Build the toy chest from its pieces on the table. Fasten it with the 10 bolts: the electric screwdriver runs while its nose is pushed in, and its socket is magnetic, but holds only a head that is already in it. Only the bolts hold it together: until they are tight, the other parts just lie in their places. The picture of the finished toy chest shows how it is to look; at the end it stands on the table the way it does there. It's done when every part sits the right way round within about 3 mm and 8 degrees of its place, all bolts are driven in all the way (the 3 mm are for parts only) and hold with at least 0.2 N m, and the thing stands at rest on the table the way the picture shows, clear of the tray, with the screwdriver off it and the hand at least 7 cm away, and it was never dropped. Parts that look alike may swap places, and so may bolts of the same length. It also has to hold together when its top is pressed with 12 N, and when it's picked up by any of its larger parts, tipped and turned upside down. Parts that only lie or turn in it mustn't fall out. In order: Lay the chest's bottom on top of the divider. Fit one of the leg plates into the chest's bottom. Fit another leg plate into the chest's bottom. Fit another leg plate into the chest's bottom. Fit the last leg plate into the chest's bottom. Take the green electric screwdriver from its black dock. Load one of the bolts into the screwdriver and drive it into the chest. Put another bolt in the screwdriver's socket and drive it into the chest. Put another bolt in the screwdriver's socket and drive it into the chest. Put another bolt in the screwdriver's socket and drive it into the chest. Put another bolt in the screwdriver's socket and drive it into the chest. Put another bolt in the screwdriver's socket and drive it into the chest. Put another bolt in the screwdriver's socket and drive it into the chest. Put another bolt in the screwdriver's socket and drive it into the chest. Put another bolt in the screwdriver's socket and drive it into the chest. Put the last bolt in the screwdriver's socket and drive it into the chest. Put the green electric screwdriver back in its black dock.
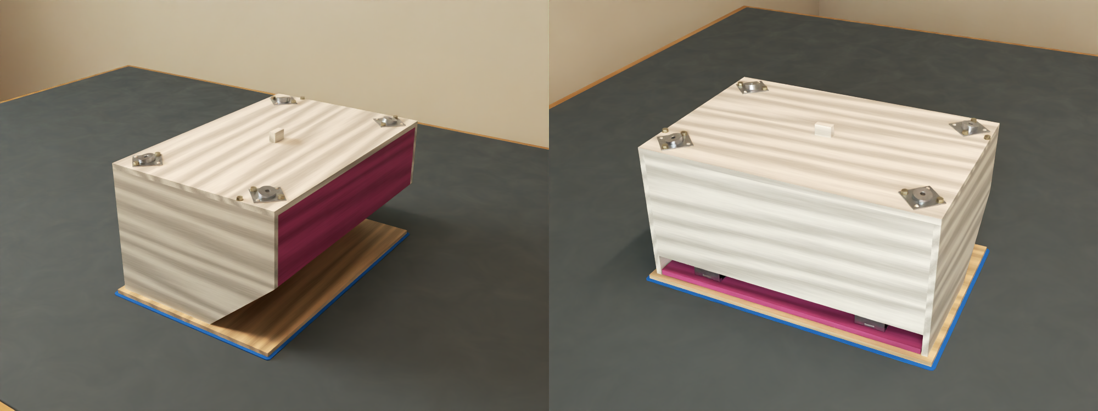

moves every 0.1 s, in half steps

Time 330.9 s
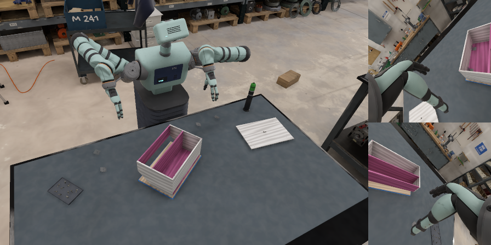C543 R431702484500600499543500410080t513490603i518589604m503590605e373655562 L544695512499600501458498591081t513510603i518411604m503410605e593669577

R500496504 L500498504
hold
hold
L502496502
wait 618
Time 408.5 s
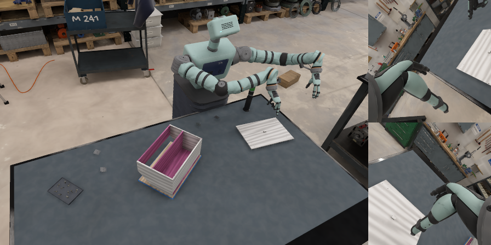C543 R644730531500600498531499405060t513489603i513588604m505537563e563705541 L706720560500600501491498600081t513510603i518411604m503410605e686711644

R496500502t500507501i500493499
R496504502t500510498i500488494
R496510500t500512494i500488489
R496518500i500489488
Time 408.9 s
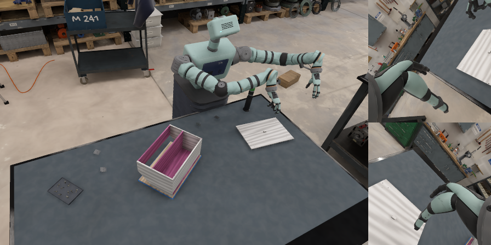C543 R644733531500600498531498405040t513502602i513573597m505537563e563706541 L706720560500600501491499600081t513510603i518411604m503410605e686711644

R496526502i500490492
R496534504t497499492i501490496
R496538504i501490499
R496536502t499499488i501495500e498510498
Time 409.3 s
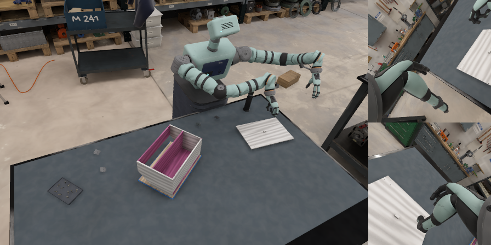C543 R644740531500600498531498405029t514508599i514562592m505537563e563710541 L706720560500600501491499600081t513510603i518411604m503410605e686711644

R496538502t499505492i500495500
R496542500t500510495i500497500
R496550502t501510497
R496558502
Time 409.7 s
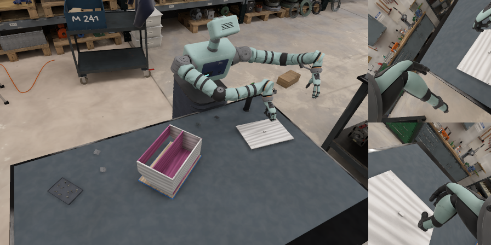C543 R644752531500600498531498405018t513516591i514558592m505537563e562715541 L706720560500600501491499600081t513510603i518411604m503410605e686711644

R494564502e498514502
R492570502
R494566502t500503500e500516506
R496558504e504506508
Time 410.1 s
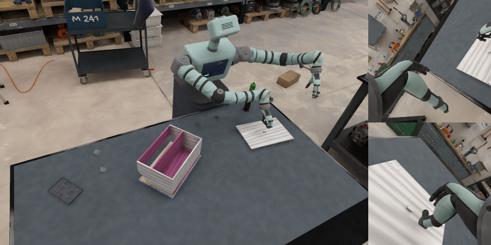C543 R643766531499600498531498405016t514519591i514557592m505537563e561719542 L706720560500600501491498600081t513510603i518411604m503410605e686711644

R496540502t500503500e506498506
R494522502t500500499i501497499
R494508502t500503499i501494498m500500497
R496500500t500505498i501493497
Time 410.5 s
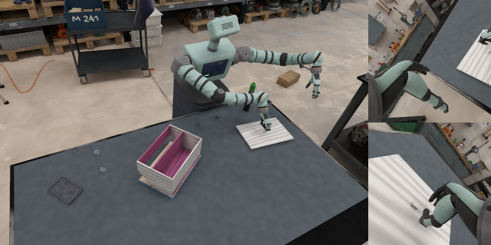C543 R643773532500600498531498405010t514522590i515554591m505537561e561719542 L706720560500600501491499600081t513510603i518411604m503410605e686711644

Rt500501500i499502500m500500501
Rm500500502
hold
Ri500502501
hold
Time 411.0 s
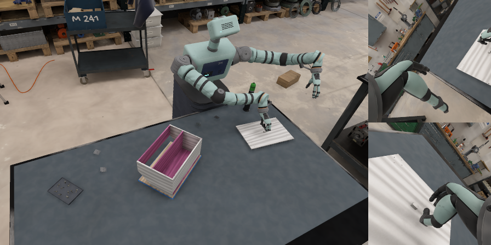C543 R643773531500600498531498405012t514523590i515557592m505537562e561719542 L706720560500600501491499600081t513510603i518411604m503410605e686711644

hold
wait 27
R498498502e508492506
R504502506
R510508508e518494518
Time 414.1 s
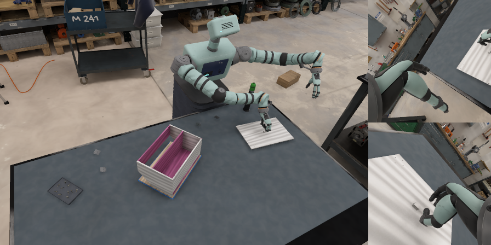C543 R644774532500600498531499405012t514522590i515557592m505537562e562718543 L706720560500600501491498600081t513510603i518411604m503410605e686711644

R512516510e523492524
R512520510
R506514506e517496524
R500514504
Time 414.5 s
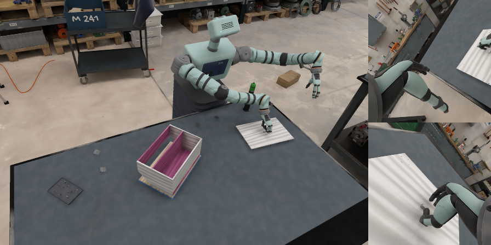C543 R647778533499600498531498405012t514522590i515557592m505537562e566717547 L706720560500600501491499600081t513510603i518411604m503410605e686711644

R498512502
R496514502
R496512500
R498510500
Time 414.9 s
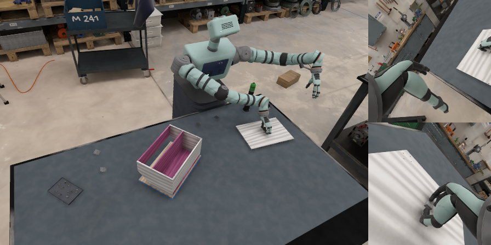C543 R647782533500600498531499405012t514522590i515557592m505537562e566719549 L706720560500600502491498600081t513510603i518411604m503410605e686711644

R498508500
R496504500
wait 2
Ri499500501
Rt500499501
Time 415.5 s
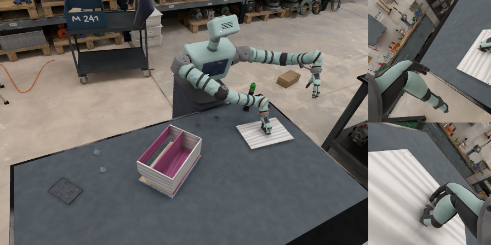C543 R647783533500600498531498405011t514522590i514556591m505537562e566719550 L706720560500600501491499600081t513510603i518411604m503410605e686711644

hold
R494500502t501502501i500498501
Rt501506498i501495498m500500499
Rt501512495i502489495m500500497
Rt502516493i503486493
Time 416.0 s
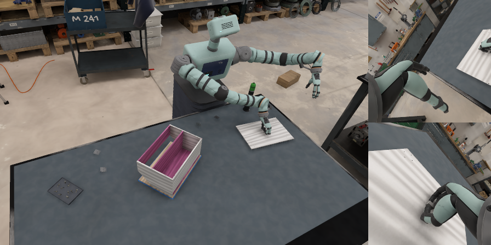C543 R647783533500600498531499405001t515530588i516549588m505537560e566720550 L706720560500600501491498600081t513510603i518411604m503410605e686711644

Ri502489495m500500497
R496494500t501510496i501492497m500500497
Rt501510496i501492497
Rt501510496i501491497m500500497
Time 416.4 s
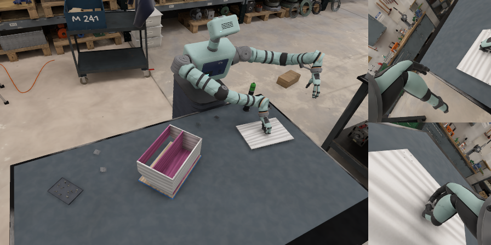C543 R647783533500600498531498405000t515533588i516547588m505537557e566719550 L706720560500600501491499600081t513510603i518411604m503410605e686711644

Rt502511495i502490496
Rt502512494i502489495m500500498
Rm500500498
Rt501513493i502489494m500500498
hold
Rm500501498
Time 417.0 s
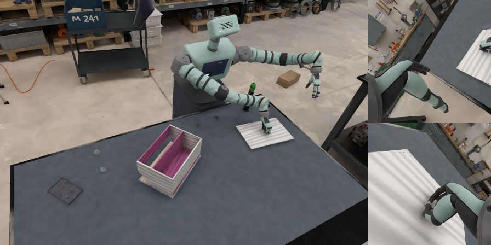C543 R647783533500600498531498405000t516533589i517546589m505537554e566719549 L706720560500600501491499600081t513510603i518411604m503410605e686711644

Ri502488494
hold
Ri502488493
Rt502513492
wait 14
Re498520504
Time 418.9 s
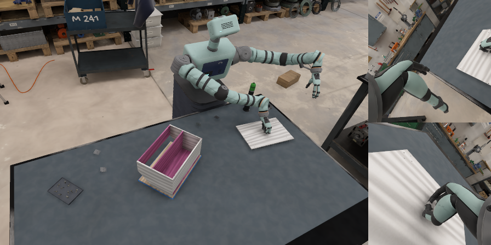C543 R647783533500600498531498405000t515533589i516546590m505538552e566719549 L706720560500600501491499600081t513510603i518411604m503410605e686711644

Re492538506
Re492542510
R494504502t502514492e494540516
hold
